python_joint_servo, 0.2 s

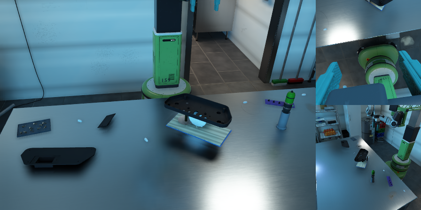R joints 53 101 -63 116 -67 109 -110, 656 32 519, 0 0 -100, 0 -100 0, 94. Torso joints 495. Base. Camera 1875 -340 844, -83 12 -55, 14 99 0
arm.servo_j([0.918, 1.764, -1.097, 2.018, -1.173, 1.898, -1.928])
arm.gripper.move(0.094)
torso.move(0.495)
base.move(0.000, 0.000, 0.000)

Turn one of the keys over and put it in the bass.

arm.servo_j([0.944, 1.815, -1.113, 2.006, -1.139, 1.862, -1.958])
arm.gripper.move(0.090)
torso.move(0.498)
